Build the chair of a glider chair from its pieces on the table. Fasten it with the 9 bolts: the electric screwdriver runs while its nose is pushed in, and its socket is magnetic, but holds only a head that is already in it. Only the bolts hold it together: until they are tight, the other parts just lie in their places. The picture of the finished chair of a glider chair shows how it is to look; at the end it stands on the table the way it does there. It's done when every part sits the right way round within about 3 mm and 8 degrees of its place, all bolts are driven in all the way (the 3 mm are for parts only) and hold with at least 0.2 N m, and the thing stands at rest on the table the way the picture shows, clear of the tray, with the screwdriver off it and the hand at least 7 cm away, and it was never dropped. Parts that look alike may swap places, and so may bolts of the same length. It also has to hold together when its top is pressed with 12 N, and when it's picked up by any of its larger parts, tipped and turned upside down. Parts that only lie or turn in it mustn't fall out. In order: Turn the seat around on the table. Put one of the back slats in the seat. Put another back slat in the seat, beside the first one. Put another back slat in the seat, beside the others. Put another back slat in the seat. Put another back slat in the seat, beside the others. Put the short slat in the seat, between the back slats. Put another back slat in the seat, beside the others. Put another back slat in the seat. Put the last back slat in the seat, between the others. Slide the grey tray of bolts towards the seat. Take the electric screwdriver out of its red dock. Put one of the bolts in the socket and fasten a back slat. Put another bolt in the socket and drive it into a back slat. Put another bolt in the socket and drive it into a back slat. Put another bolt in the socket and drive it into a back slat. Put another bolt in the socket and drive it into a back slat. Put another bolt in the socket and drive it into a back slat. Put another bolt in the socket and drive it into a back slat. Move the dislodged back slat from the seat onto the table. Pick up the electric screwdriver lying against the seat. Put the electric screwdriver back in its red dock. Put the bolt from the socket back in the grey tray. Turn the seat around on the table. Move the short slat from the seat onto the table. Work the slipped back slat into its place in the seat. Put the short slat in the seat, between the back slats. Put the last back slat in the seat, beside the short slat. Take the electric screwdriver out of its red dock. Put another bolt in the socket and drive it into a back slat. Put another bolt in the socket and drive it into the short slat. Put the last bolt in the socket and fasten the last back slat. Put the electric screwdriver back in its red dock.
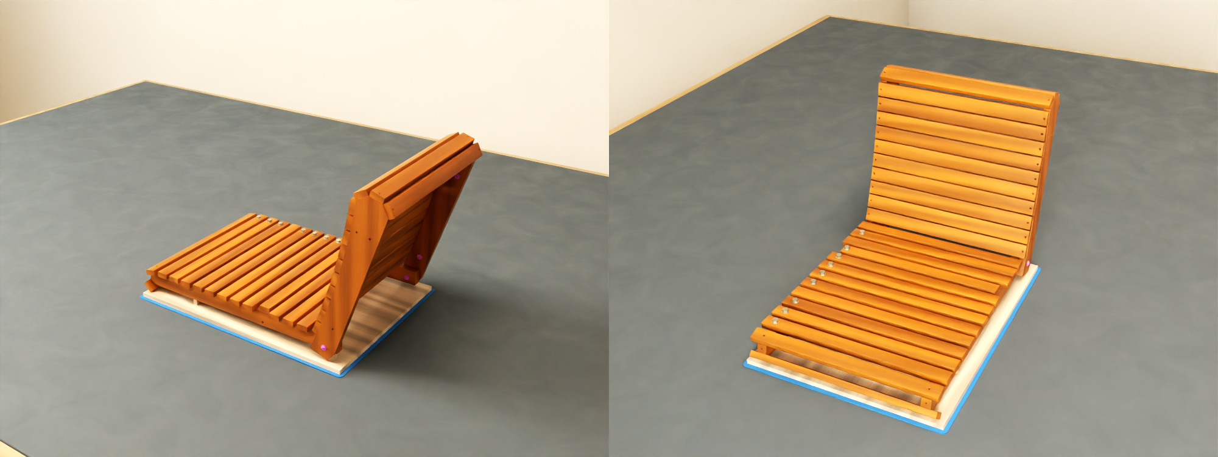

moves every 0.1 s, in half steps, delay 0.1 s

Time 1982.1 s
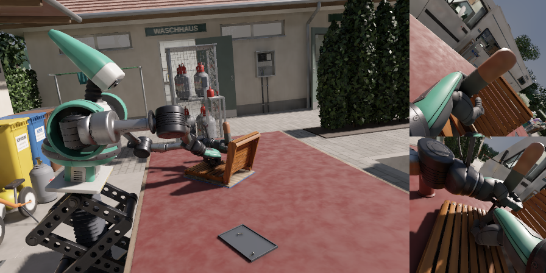C513 R503615569507597524588482545000t534565602i521542563m506540564r490538559l478537555e472538468 L529590561525505403403499475001t517465606i518441608m506457575r490460567l479461560e410593617

Ll500499499
hold
hold
hold
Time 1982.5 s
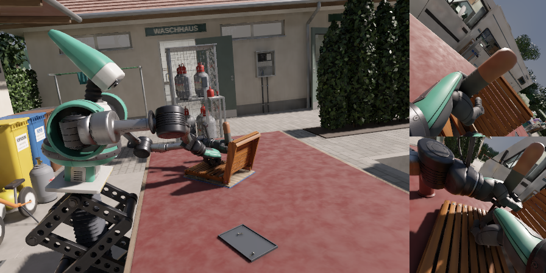C513 R503615569507597524588482545000t534565602i521542563m506540564r490538559l478537555e472538468 L529590561525505403403498475001t517465606i518441608m506457575r490460567l479462560e410593617

hold
hold
hold
hold
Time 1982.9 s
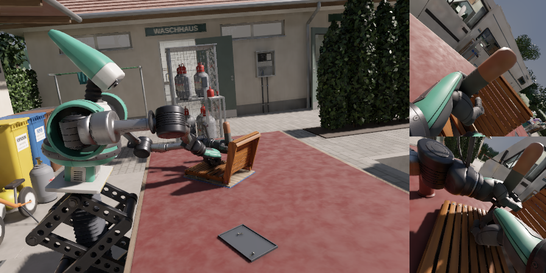C513 R503615569507597524588482545000t534565602i521542563m506540564r490538559l478537555e472538468 L529590561525505403403498475001t517465606i518441608m506457575r490460567l479461560e410593617

hold
hold
hold
hold
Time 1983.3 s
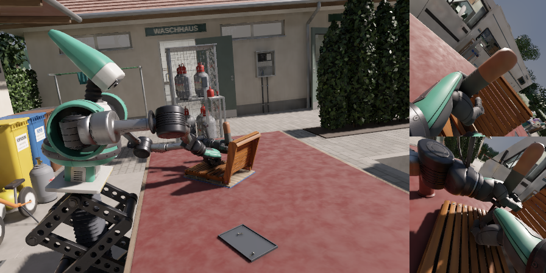C513 R503615569507597524588482545000t534565602i521542563m506540564r490538559l478537555e472538468 L529590561525505403403498475001t517465606i518441608m506457575r490460567l479462560e410593617

hold
hold
hold
hold
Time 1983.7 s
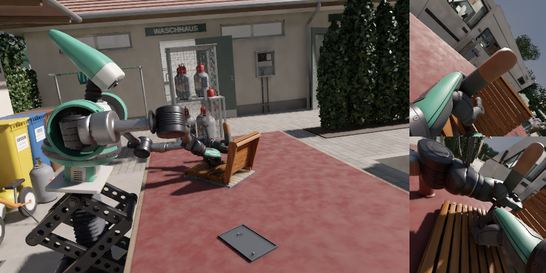C513 R503615569507597524588482545000t534565602i521542563m506540564r490538559l478537555e472538468 L529590561525505403403498475001t517465606i518441608m506457575r490460567l479461560e410593617

hold
hold
hold
hold
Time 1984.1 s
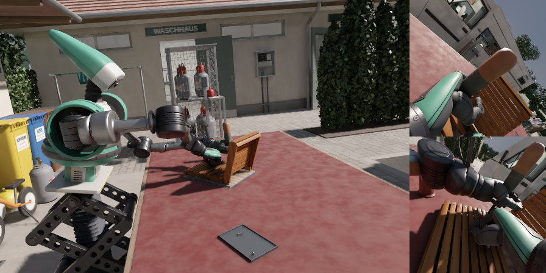C513 R503615569507597524588482545000t534565602i521542563m506540564r490538559l478537555e472538468 L529590561525505403403498475001t517465606i518441608m506457575r490460567l479462560e410593617

hold
hold
hold
hold
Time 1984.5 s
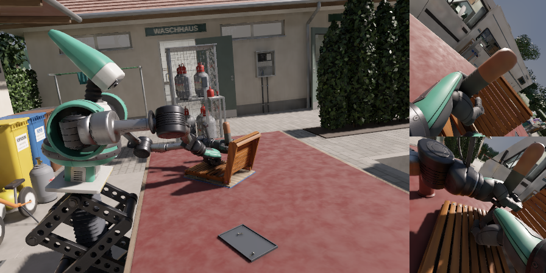C513 R503615569507597524588482545000t534565602i521542563m506540564r490538559l478537555e472538468 L529590561525505403403499475001t517465606i518441608m506457574r490460567l479461560e410593617

hold
hold
hold
hold
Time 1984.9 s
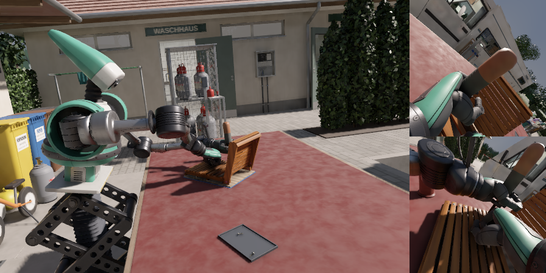C513 R503615569507597524588482545000t534565602i521542563m506540564r490538559l478537555e472538468 L529590561525505403403499475001t517465606i518441608m506457574r490460567l479461560e410593617

Ll500499500
R498498499
R490490489
R481482478
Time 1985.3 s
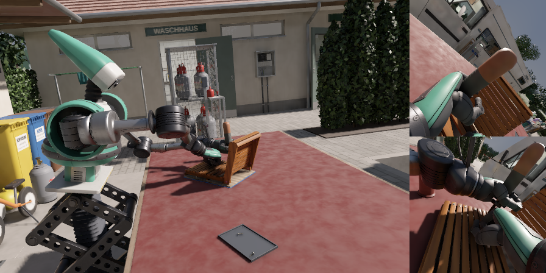C513 R503615569507597524588482545000t534565602i521542563m506540564r490538559l478537555e472538468 L529590561525505403403499475001t517465606i518441608m506457575r490460567l479461560e410593617

R470470466
R457460460499502497500
R439448462497504493500e496464469
R423440471495508490500
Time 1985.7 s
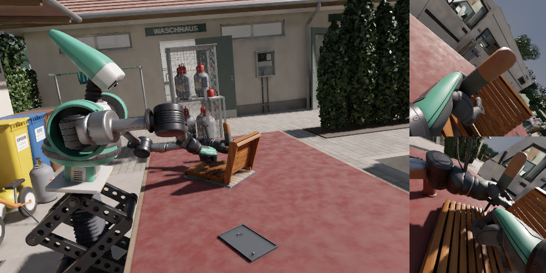C513 R496608562509597524588481544000t534565602i521542563m506540564r490538559l478537555e471533460 L529590561525506403403499475001t517465606i518441608m506457575r490460567l479461560e410593617

R416432486493510488500
R418424497492514487500e495452533
R428416508490516486500
R444408516489518488500
